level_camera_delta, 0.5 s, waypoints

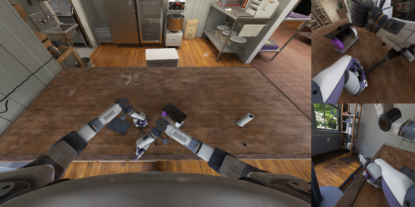R -81 685 139, -15 85 -51, -94 -28 -20, 0, tips 66 95 80, 22 45 79, 6 36 67, -11 34 65, -28 43 72. L -104 703 333, 3 94 -35, -100 -1 -10, 0, tips 17 -41 105, 19 -54 107, 7 -44 70, -10 -41 62, -21 -40 56. Base. Head 0 52. Camera 698, 0 79 61, 100 0 0

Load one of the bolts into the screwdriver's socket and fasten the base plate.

R501499498500500500500t497501500i500499497m500501498r500501498l500500498 L501503496500500500500t500504501i500496500m500500500r500500500l501500499 B500500500 E500500
